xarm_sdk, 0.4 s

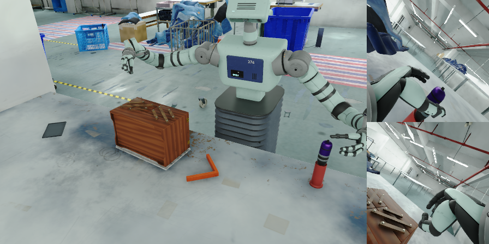R 500 -426 318, 47 41 -78, 80 17 57, 5, tips 15 27 90, 15 52 91, 6 36 62. L 469 472 188, 46 -89 -4, -89 -46 4, 70, tips 13 2 105, 20 -81 105, 5 -81 105. Base. Camera 1433 442 750, -74 -46 -49, -51 86 -4
right.set_servo_cartesian([499.6, -425.6, 318.2, 144.0, -14.3, 112.1])
right.set_gripper_position(48)
right.move_thumb(14.6, 26.9, 90.3)
right.move_index(15.0, 52.1, 91.4)
right.move_middle(5.5, 36.1, 62.0)
left.set_servo_cartesian([468.8, 472.3, 188.4, 137.3, -86.5, -20.0])
left.set_gripper_position(738)
left.move_thumb(12.7, 1.9, 104.6)
left.move_index(19.9, -80.9, 105.5)
left.move_middle(5.1, -80.5, 105.2)
base.move(0.0, 0.0, 0.0)

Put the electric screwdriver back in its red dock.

finish()
